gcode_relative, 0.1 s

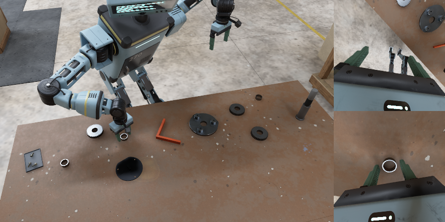R 392 -378 22, 0 0 -100, 0 -100 0, 56. L 467 246 334, 1 0 -100, 0 -100 0, 110. Base. Camera 1146 -776 1078, -50 47 -73, 69 72 -1

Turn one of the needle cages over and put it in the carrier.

T1 G91 G1 X-0.2 Y-1.2 Z-1.1
